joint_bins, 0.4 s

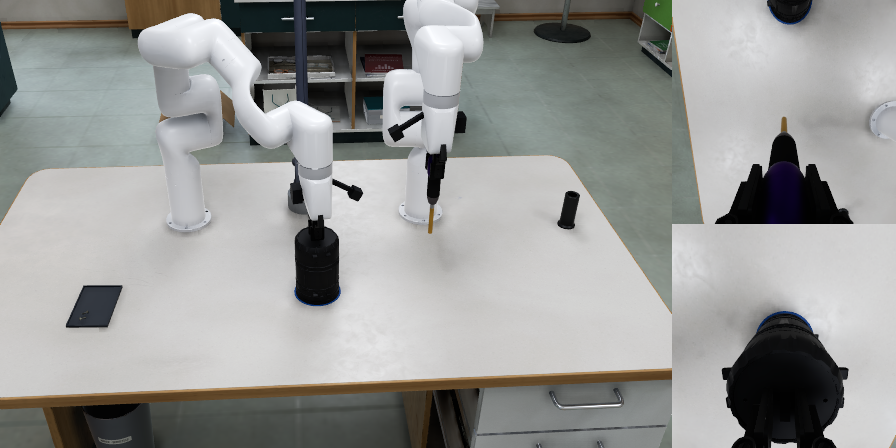R joints 22 6 24 117 -2 58 -52, 397 19 189, -1 0 -100, 99 16 -1, 18. L joints 3 -26 3 122 1 84 99, 400 284 350, 0 0 -100, -100 -5 0, 35. Camera 1772 -24 1119, -83 5 -56, 6 100 0

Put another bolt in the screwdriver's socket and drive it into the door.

125 116 127 119 134 148 120 60 128 128 128 128 128 128 128 0
